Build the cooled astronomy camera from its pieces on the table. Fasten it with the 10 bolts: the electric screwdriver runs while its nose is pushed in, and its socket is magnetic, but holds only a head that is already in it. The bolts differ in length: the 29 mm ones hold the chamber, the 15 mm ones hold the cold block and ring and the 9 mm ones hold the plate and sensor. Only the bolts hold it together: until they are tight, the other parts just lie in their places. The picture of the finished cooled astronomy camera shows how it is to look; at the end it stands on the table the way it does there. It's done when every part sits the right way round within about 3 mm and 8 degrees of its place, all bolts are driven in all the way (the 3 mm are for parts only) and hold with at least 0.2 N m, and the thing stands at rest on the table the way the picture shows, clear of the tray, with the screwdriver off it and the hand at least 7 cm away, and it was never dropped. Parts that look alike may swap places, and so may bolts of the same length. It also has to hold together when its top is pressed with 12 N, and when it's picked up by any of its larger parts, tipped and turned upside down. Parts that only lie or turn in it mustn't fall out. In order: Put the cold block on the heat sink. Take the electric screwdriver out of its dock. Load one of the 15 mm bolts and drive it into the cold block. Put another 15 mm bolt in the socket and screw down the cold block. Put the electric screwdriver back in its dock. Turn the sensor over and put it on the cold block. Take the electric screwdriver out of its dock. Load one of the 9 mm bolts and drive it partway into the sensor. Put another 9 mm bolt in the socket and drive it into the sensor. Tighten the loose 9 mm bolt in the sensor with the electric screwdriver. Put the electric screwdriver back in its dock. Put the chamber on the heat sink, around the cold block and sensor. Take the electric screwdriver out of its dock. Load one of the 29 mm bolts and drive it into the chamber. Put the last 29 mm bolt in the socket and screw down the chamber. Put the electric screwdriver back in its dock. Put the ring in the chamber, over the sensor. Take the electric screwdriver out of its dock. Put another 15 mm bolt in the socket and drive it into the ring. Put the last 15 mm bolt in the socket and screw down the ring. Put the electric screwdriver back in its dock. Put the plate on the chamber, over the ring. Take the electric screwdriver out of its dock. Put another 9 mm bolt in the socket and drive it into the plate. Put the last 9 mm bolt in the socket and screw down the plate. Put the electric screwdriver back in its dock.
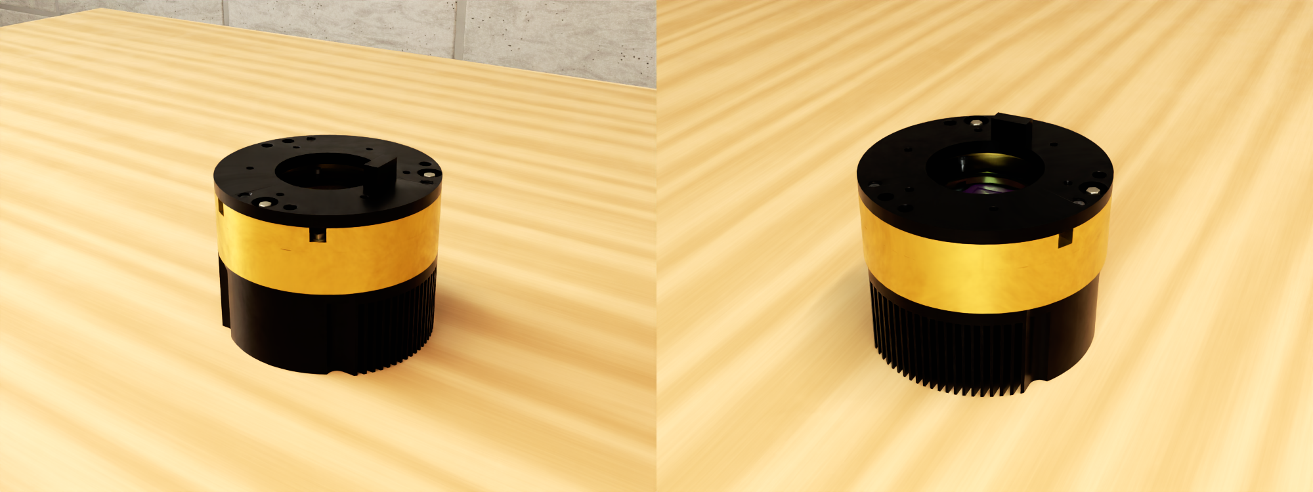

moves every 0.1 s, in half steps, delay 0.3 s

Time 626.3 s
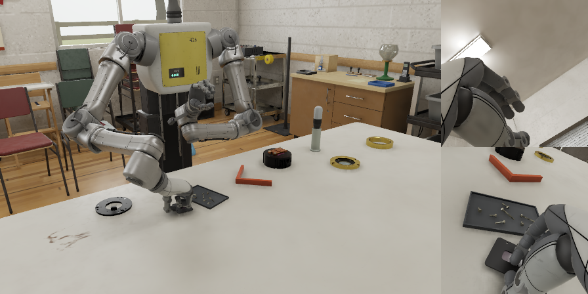C520 R463648503495597525589493545003t517535622i519561624m507547572r489544564e384590537 L489569545557500418500600500026t515470634i526429636m507428635r489457571e527617639

Rm500501498
Rm500502499r500502499e511518510
Rt500507497
Rt500507497
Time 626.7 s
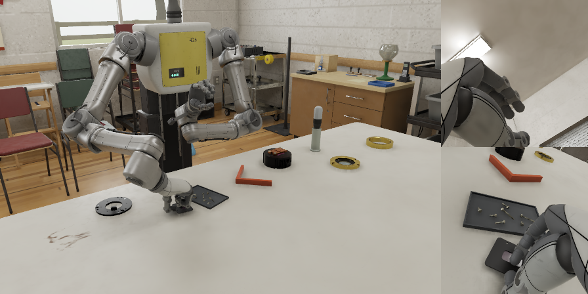C520 R463648503495597525589493545003t517535622i519561624m507547569r489545561e384590537 L489569545557500418500600500026t515470634i526429636m507428635r489457571e527617639

Rt500507497
Rt500507498
Rt500507498
Rt500507498
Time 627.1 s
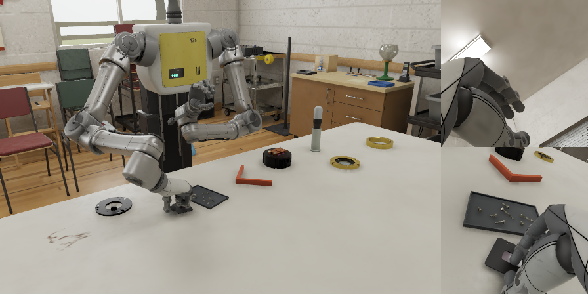C520 R463648503495597525589493545004t517535623i519561624m507549568r489547560e385592538 L489569545557500418500600500026t515470634i526429636m507428635r489457571e527618639

Rt500507498
Rt500507498
Rt500507498
Rt500507498
Rt500507498
Rt500507498
Rt500507498
Rt500507498
Rt500507498
Rt500507498
Rt500507498
Rt500507498
Rt500507498
Rt500507498
Rt500507498
Rt500507498
Rt500507498
Rt500507498
Rt500507498
Rt500507498
Rt500507498
R499498504t500507498
Rt500507498
R500496502t500507497
R500490502t500507497
R502482502t500507497
R504474503t500507498
R508466501t500506499
R514454500t500506499
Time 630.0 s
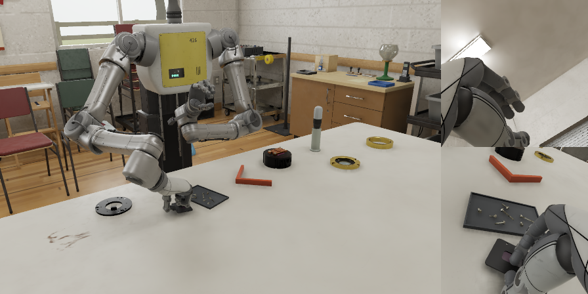C520 R463646503495597525589493545003t517536622i519561625m507549568r489547560e385592538 L489569545557500418500600500026t515470634i526429636m507428635r489457571e527618639

R524446500498498498500t500506498
R532440503t500506498i501492496
R538438504498498500500t500506498
R542436502498496500500t500506498
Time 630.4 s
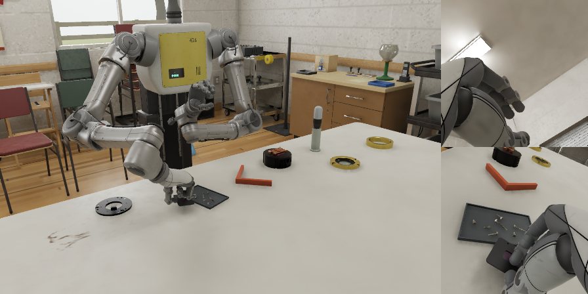C520 R466637503495597525589493545003t517536622i519561625m507549568r489547560e385589536 L489569545557500418500600500026t515470634i526429636m507428635r489457571e527618639

R547434499498496498500t500506498
R549436497498498498500t500506498
R549436499498498498500t500506498
R548436503496496497500t500506498
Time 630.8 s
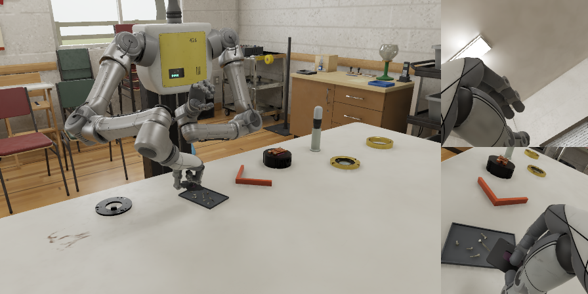C520 R475624502495597523588493547003t517536622i519561625m507549568r489547560e390585532 L489569545557500418500600500026t515470634i526429636m507428635r489457571e527618639

R546436503t500506498i502492495
R546436501498498500500t500506498
R547436499498498500500t500506498
R547434499496498497500t500506499
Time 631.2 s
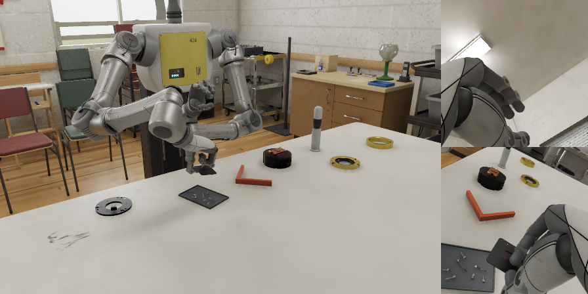C520 R484613502496598521587493549003t517536622i519561625m507549568r489547560e396581528 L489569545557500418500600500026t515470634i526429636m507428635r489457571e527618639

R544434501496496497500t500506499i501492496
R542436500t500506499
R544436501496498497500t500506498
R546436501496498497500t500506498
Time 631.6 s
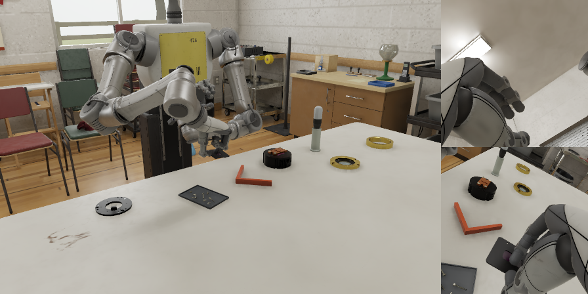C520 R493599501496598519586493551003t517535622i519561624m507549568r489547560e405575524 L490569545557500418500600500026t515470634i526429636m507428635r489457571e527618639

R546436501496496499500t500507497 L504498499
R546434501t500507498 L511500494
R544436501498498498500t500507498 L523502481
R540440502496498497500t500506498 L538504463
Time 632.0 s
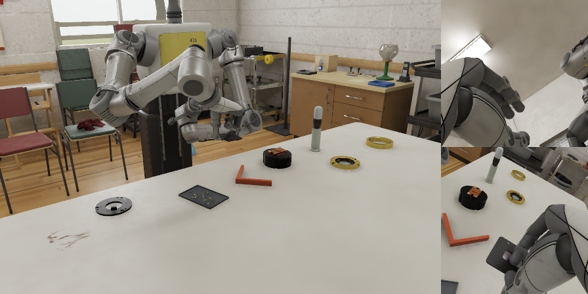C520 R504584500497598517584493553003t517535622i519561624m507549568r489547560e418564521 L490569545557500418500600500026t515470634i526429636m507428635r489457571e527617639

R532452503t500506498 L553506447e534476477
R522468501t500506498 L565508435
R512482500t500506498 L567506433
R506490503t500506498 L564504437
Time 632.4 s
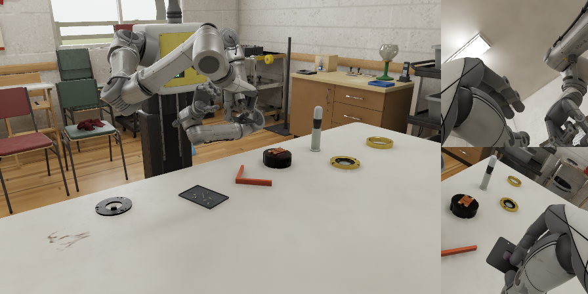C520 R513572500498599515583494555003t517535622i519561624m507549568r489547560e427556519 L497570537557500418501600500026t515470634i526429636m507428635r489457571e531615636

Rt500506498 L550502451500502502500
Rt500506498 L536502465
R499498504500498500500t500506498 L521500483
R499498504t500506498 L509500495
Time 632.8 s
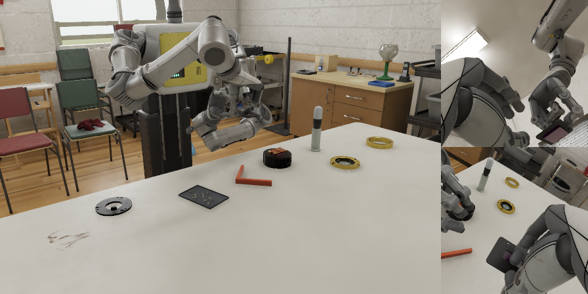C520 R515570500498599515584494555003t517535622i519561624m507549568r489547560e429554519 L509571524557499418501600500026t515470634i526429636m507428635r489457571e536610632

Rt500506498
Rt499506498
Rt499506498
Rt499506498
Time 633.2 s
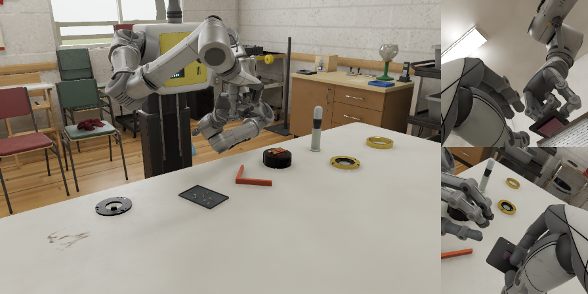C520 R514570500497599515583493555003t517535622i519561624m507549568r489547560e429554519 L513572520556500417500600500026t515470634i526429636m507428635r489457571e539608630

Rt499506498
Rt499506498
Rt499506498
Rt499506498
Rt499506498
Rt499506498
Rt499506498
Rt499506498
Rt499506498
Rt499506498
Rt499506498
Rt499506498
Rt499506498
Rt499506498
Rt499506498
Rt499506498
Rt499506498
Rt499506498 L500498498
Rt499506498 L499498492500502502500
Rt499506498 L499496482499504504500
Rt499506498 L499496469499506506500
Rt499506498 L502496464499508508500
Rt499506498 L507498467499506506500
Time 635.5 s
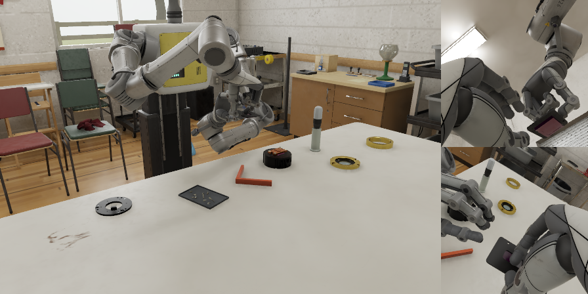C520 R514570500497599515583494555003t517535622i519561624m507549568r489547560e429554519 L513572519555500417499600500026t515470634i526429636m507428635r489457571e538607628

Rt499506498 L512498474
Rt499506498 L513498480
Rt499506498 L510496487t500497500i500504500m500503500
Rt499506498 L505498495t501495500i500506500m500505500
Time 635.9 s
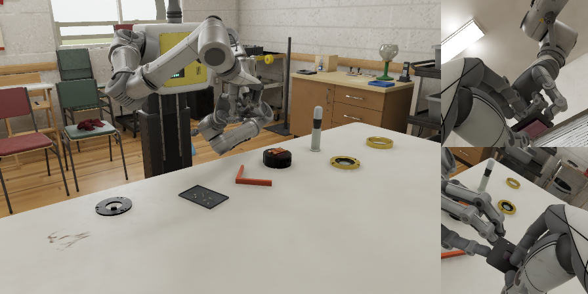C520 R514570500497599515583494555003t517535622i519561624m507549568r489547560e429554519 L513572511552502415495600499026t515470634i526429636m507428635r489457571e537604624

Rt499506498
Rt499506498 L500498502t501496500i500506500m500505500
Rt499506498 Lt500497500i500506500m500505500
Rt499506498 Lt500497500i500506499m500505500
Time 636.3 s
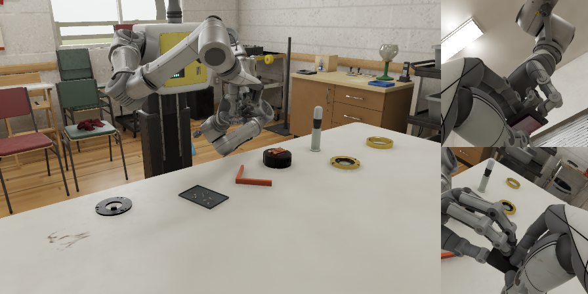C520 R514570500497599515583493555003t517535622i519561624m507549568r489547560e429554519 L515572508552502414495600499019t516467634i526433636m507432635r489457571e537603622

Rt499506498 Lt500497500i500506499m500505500
Rt499506498 Lt500497501i500506500m500505500
Rt499506498 Lt501497500i499500500m500505500
Rt499506498 Lt501496500i499499500m500505500
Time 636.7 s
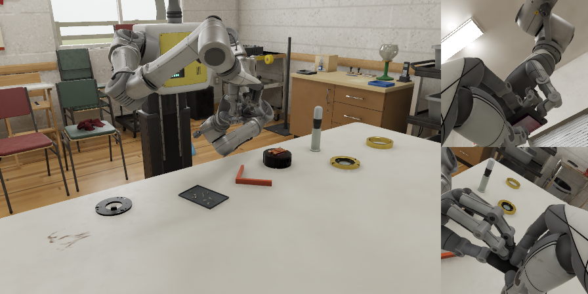C520 R514570500497599515583493555003t517535622i519561624m507549568r489547560e429554519 L515572507552502414495600499010t516464634i526439636m507437635r489457571e537603622

Rt499506498 Lt500495499i499505499m500502499
Rt499506498 Lt501485495i498511497m499506496r500500498
Rt499506498 Lt502476490i497516494m499511493r500500497
Rt499506498 Lt503472488i496517493m499512493r500500497
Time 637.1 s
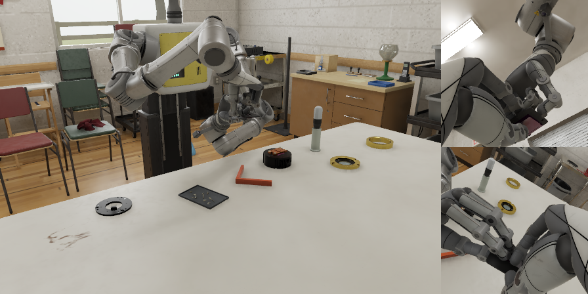C520 R514570500497599515583494555003t517535622i519561624m507549568r489547560e429554519 L515572508552502414495600499004t517461635i525440636m507442636r489457571e537603622

Rt499506498 Lt503472488i496517493m499513493r500500497
Rt499506498 Lt503473488r500500497
Rt499506498 Lt503473488r500500497
Rt499506498 Lt503473488r500499497
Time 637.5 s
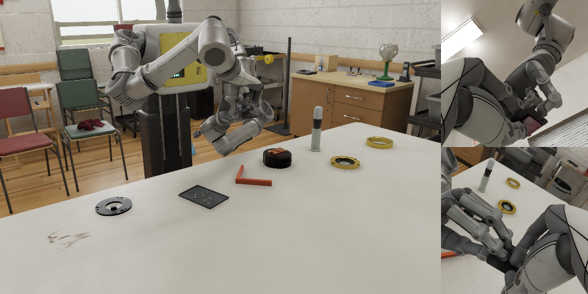C520 R514571500497599515583494555003t517535622i519561624m507549568r489547560e429554519 L515572508552502414495600499001t517459634i525442636m508443635r489457568e537603622

Rt499506498 Lt502473488r500499497
Rt499506498 Lt502473488r500499497
Rt499506498 Lt502473489r500499497
Rt499506498 Lt502473489
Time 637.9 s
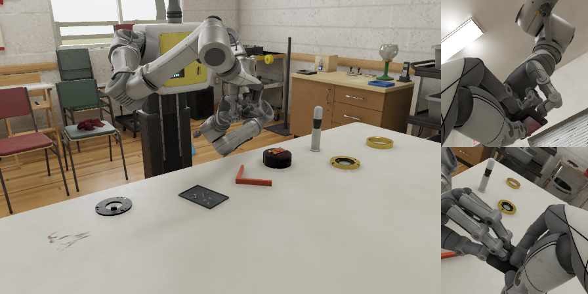C520 R514571500497599515583493555003t517535622i519561624m507549568r489547560e429554519 L515572508552502414495600499000t517459634i525442636m508443635r489456565e537603622

Rt499506498 Lt502473488r500499498
Rt499506498 Lt502473488r500499499
Rt499506498 Lt502473488r500499499
Rt499505498i501493496 Lt502473488
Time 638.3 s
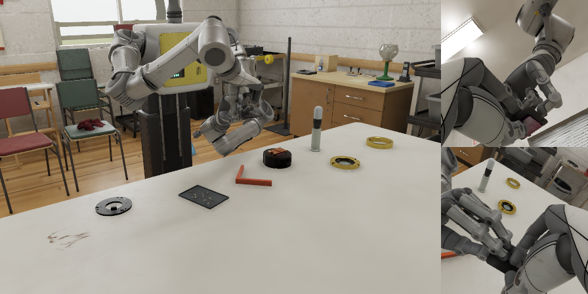C520 R514571500497599515583494555003t517535622i519561624m507549568r489547560e429554519 L515572508552502414495600499000t517459634i525442636m508443635r489454561e537603622

Rt500502500i501497499 Lt502473488
Rt500499500i500501500 Lt502473488
Lt502473488
Rt500499500i500502500 Lt502473488
Rt500498500i500502500 Lt502473488
Rt500497500i500503500 Lt502473488
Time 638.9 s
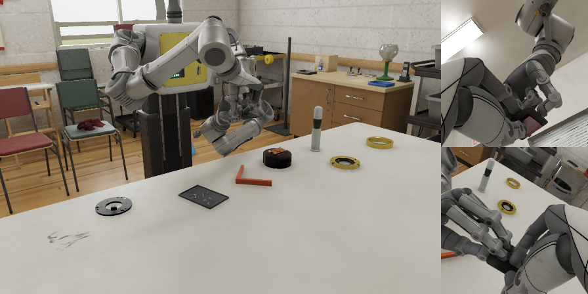C520 R514570500497599515583493555004t517535622i519561624m507549568r489547560e429554519 L515572508552502414495600499000t517459634i525442636m508443635r489454560e537603622

Ri499503500 Lt502473488i497516493
Rt500500499i499503500 Lt502473488
Rt500502500 Lt502473488
Rm500499502r500499502 Lt502473488
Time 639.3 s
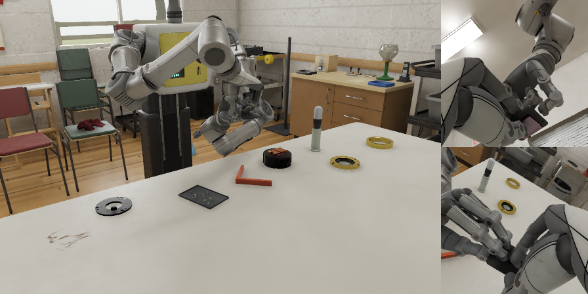C520 R514570500498599515583493555008t517532622i519564624m507549568r489547560e429554519 L515572508552502414495600499000t517459634i525442636m508443635r489454560e537603622

Ri500502500m500499506r500498505 Lt502473488
Rt500501500r500497507 Lt502473488
Rm500500507r500498507 Lt502473488
R501494504m499500506r500499506 Lt502473488
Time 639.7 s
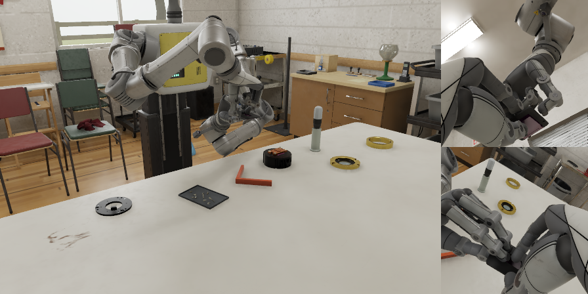C520 R514570500498599515583493555007t517533622i518566624m507548569r489546561e429554519 L515572508552502414495600499000t517459634i525443636m508443635r489454560e537603622

R501482504m499499505 Lt502473488
R501466504t500499500m500500502 Lt502473488
R501448504i500501499m500500502r500500501 Lt501473488
R501436504i500500499 Lt501473488
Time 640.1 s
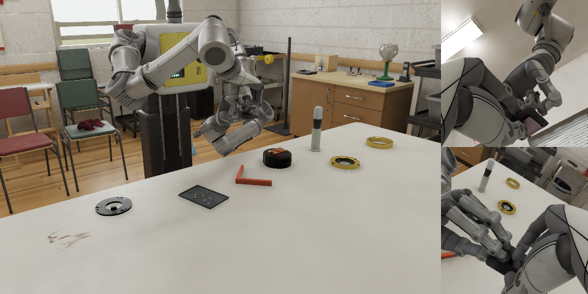C520 R515569500498599515583493555007t517534622i518568624m507547578r489543570e429553519 L515572507552502414495600499000t517459634i525443636m508443635r489454560e537603622

R499436504t499497500i499503500 L501498504503500494500t501473488
R499442506500500502500t500499500i500501500 L501498504508502487500t501473488i497515493e524488502
R503456507501500504500t499496500i499504500 L502498502516502472500t501473488
R505474509501500504500t500499500i500501500e512466498 L502498502526500462500t501473488i497514494
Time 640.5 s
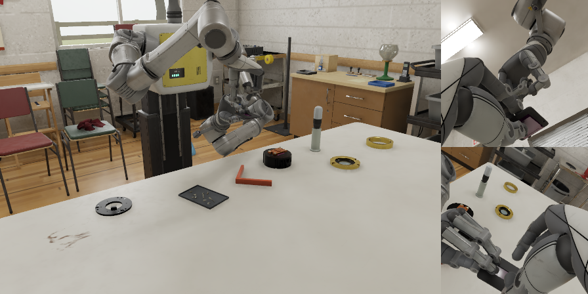C520 R515557500498599515583494555009t517533622i518569624m507547580r489543571e431546518 L515572508552502414496600500000t517459634i525443636m508443635r489454560e537603623

R506492511503498507500t499496500i499504500 L502498502532500450500t501473488i496513495
R504500513503498507500t500499500i500501500 L499496504537502445500t501473488
R506506513503500507500t499496500i499504500 L499498504537502441500t501473489
R506506513503500509500t499495500i499504500e512486502 L499498504537502441500t501473488e561468509
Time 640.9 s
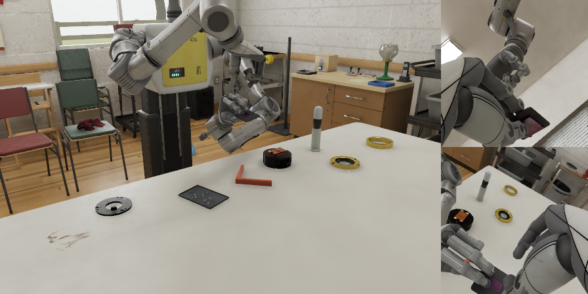C520 R515551501495599516583495555013t516530622i518572624m507547580r489543571e432541518 L515572507552503415518597514000t517459634i527443636m509443635r489454560e544601624

R506506513503498507500 L501496504537502441500t501473488i497514494
R504504511501498506500e510484502 L499496504539502441500t501473488e555452500
R502502510501500504500 L499494504539502441500t501473488m497514493
R501500508502500502500 L497496504539502441500t502473488i496512495e554418478
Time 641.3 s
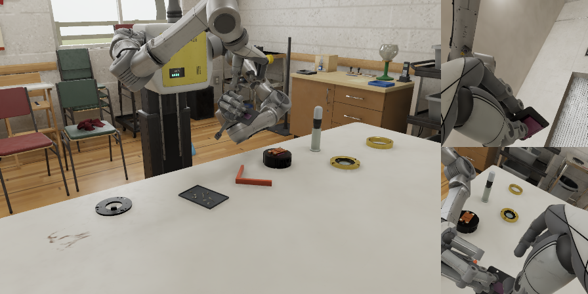C520 R516553503489598519583499556021t515525622i517577624m507547580r489543571e434539518 L515572508553504416559569541000t517459634i526443636m509443635r489454560e559593628

R499502506 L498496502539502441500t502473488
L500498502539502441500t502473488e547380459
L500498502539500441500t502473488
L500498502539500441500t502473488
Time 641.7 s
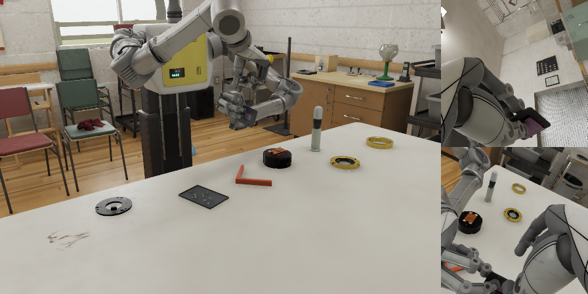C520 R517554504486597520582500557022t515524622i517577624m507547580r489543571e435537518 L515571508554504416579530553000t517459634i527443636m508442635r489454560e567582626

L500498502539500441500t502473488e504362450
L499498504541500442500t502473488
L499498504541500442500t502473488
L497500504541500444500t502473488
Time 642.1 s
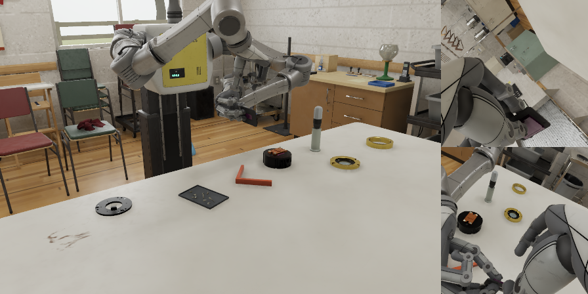C520 R517554504486597520582500557022t515524622i517577624m507547580r489543571e435538518 L515572507555503417582479554000t517459634i527443636m508442635r489454560e575557616

L498498502541498444500t502473488
L498496502539498443500t502473488e433388451
L498496502539498441500t502473488
L498496502541498444500t502473488
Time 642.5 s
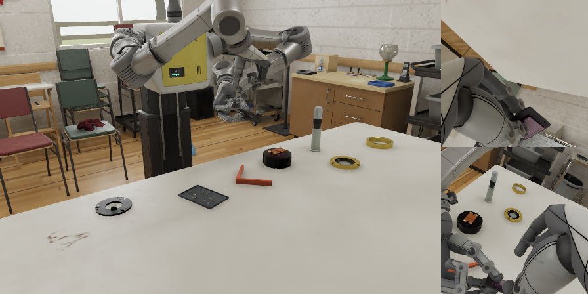C520 R517554504486597520582500557022t515524622i517577624m507547580r489543571e435537518 L515572508556502417558428538000t517459634i527443636m508442635r489454560e567524604

L498498502539498447500t502473488
L496498501534500453500t502473489
L496498501526500464500t502473489
L497498504518498476500t502473489
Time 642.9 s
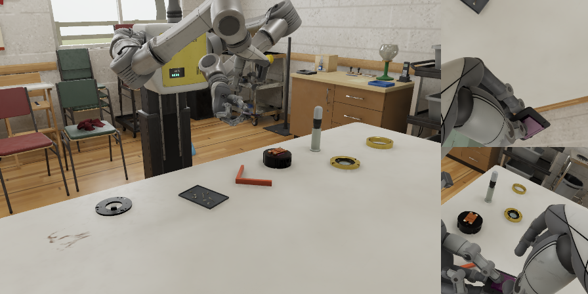C520 R517554504486597520582500557022t515524622i517577624m507547580r489543571e435537518 L516572507557500418520403514000t517459634i527443636m508442635r489454560e551504595

L497500504508498489500t502473488
Lt502473488
Lt502473488
Lt502473488
